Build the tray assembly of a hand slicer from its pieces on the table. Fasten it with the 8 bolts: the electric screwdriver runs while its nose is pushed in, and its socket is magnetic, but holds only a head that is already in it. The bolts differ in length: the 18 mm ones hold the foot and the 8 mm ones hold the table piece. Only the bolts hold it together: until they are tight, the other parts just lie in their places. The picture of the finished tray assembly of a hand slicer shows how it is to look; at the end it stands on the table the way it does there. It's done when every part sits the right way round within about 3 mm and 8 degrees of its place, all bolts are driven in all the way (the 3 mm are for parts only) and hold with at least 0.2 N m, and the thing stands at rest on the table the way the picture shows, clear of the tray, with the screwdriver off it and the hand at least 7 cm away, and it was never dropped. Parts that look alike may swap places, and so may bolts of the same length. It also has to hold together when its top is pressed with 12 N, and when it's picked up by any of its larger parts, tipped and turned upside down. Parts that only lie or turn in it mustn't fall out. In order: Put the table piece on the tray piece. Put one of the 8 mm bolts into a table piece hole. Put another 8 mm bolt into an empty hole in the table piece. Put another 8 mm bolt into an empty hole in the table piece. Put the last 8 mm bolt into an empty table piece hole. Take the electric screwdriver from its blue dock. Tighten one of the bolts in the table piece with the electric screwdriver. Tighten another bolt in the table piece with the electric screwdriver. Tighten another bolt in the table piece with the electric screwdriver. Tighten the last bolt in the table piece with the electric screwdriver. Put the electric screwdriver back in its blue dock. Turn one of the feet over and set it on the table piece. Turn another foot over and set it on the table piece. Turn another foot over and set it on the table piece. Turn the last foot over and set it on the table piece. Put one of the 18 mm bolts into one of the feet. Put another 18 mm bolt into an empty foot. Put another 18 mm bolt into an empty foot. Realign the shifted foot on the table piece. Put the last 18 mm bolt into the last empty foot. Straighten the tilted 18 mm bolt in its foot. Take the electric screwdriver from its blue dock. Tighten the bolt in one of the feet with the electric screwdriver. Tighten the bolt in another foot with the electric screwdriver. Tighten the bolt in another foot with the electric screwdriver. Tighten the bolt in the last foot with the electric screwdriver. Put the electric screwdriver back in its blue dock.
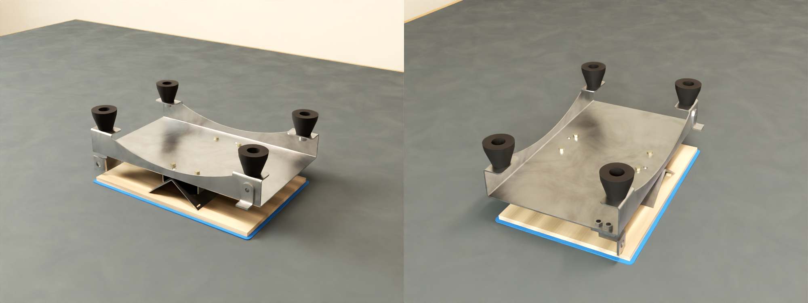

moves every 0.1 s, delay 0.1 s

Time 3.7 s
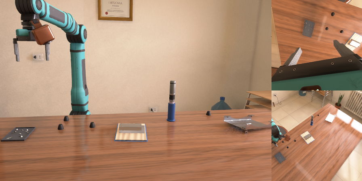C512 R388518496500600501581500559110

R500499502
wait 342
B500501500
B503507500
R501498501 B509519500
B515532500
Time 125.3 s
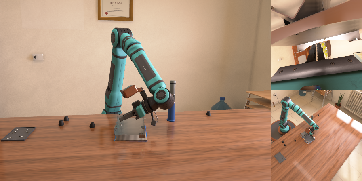C512 R482588509413547511487499401006

R499499501
hold
hold
R500499501
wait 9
R500501501
R500503501
R500503501
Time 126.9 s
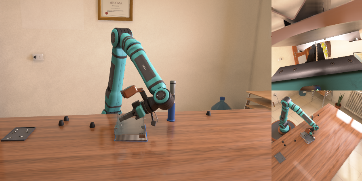C512 R482588509413548511487499401006

R501502500
R501501501
hold
R500500501
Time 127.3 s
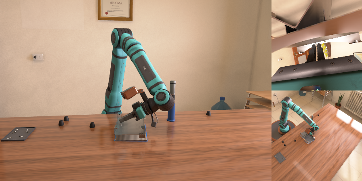C512 R482590509413547511487499401006

hold
R500500501
R500501501
hold
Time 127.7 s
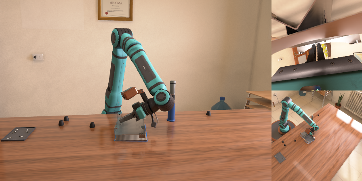C512 R482590509413547511487499401006

hold
hold
hold
hold
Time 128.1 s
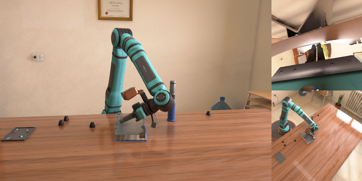C512 R482590509413547511487499401006

hold
hold
hold
hold
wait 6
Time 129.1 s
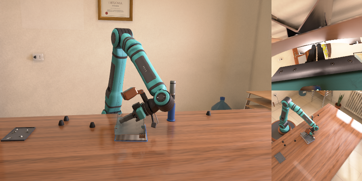C512 R482590509413547511487499401006

R499499501500500500515
R499499501500500500505
hold
hold
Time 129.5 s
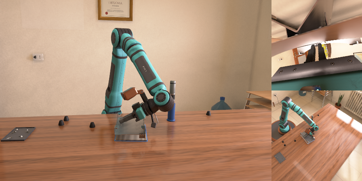C512 R482590509413547511487500401011

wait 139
R500497501
R500493501
R499487501500499500500
R495476501500497499500
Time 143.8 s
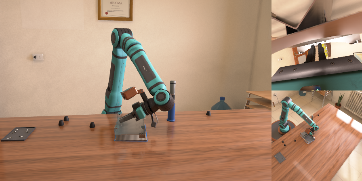C512 R482590509413547511487500401011

R489470499499493497500
R475474497499486493500
R461485494500478489500
R449496492501471486500
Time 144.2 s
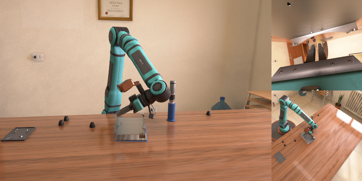C512 R479582508414551504495500400011

R444502491502467485500
R442505492503465484500
R442505493505465484500
R444505494506465485500
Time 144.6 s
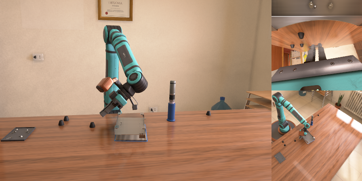C512 R457582504430567475536501407011

R447505495507466486500
R451504496507468488500
R454503498508471490500
R456501498508473491500
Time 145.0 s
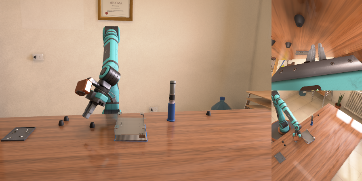C512 R439585502456580460569502428011

R458502497508475492500
R458502496509475493500
R458503497510475495500
R456503499511474495500
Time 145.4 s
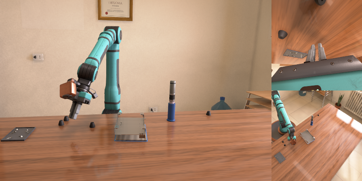C512 R426586501475588459586501449011

R452504501511472496500
R448505502512471497500
R445504503514468498500
R443502503516467499500
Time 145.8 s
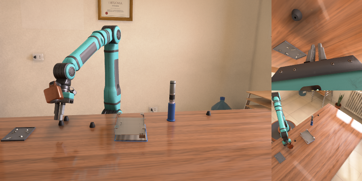C512 R407588500495595468599501485011

R440501503517466501500
R438502503517466503500
R437503503516466505500
R438504503515466506500
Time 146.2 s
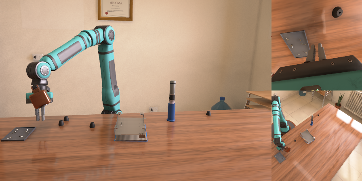C512 R386589501503599487596500526011

R441503502514468507500
R447505501513471508500
R459512500510478507500
R472519500507484506500
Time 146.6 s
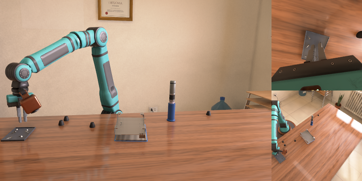C512 R368590501499600502582500557011

R485519500
R493515501
R498507501
hold
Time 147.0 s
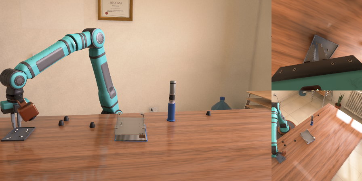C512 R360597500493599507573500568011

hold
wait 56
R501501501
R501503501
R501505501500499500500
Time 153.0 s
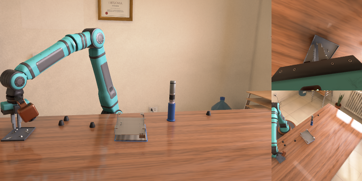C512 R360598500493599507573500568011

R500506501
R501505501
R501504501
R501502501
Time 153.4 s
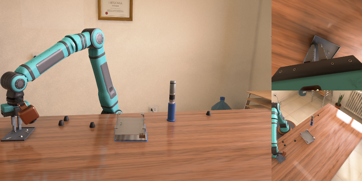C512 R360600500493599507573500569011

R501501501
hold
R501500501500500500489
hold
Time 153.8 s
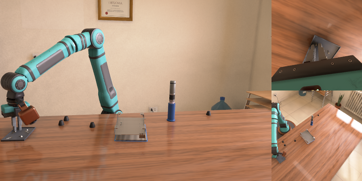C512 R361601500493599508573500569011

R500500501
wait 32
R500497502
R500492502
R502482502499500500500
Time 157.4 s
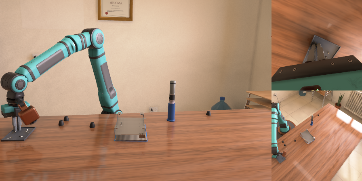C512 R361601500493599508573500569006

R507470501498499499500
R520465500496497497500
R539470499494494493500
R556480498492491491500
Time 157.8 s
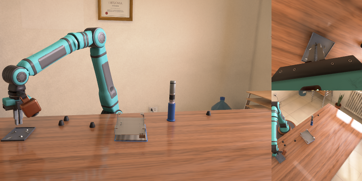C512 R365592500495600505571501570006

R566489497490490489500
R569494498490489488500
R569494498490489487500
R569494499490489486500
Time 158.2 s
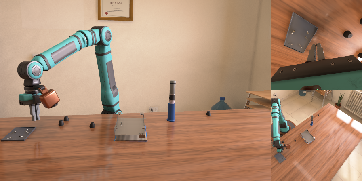C512 R387588499507600494562500579006

R570494499490489486500
R571495501491489485500
R572497500492488485500
R572498500492488485500
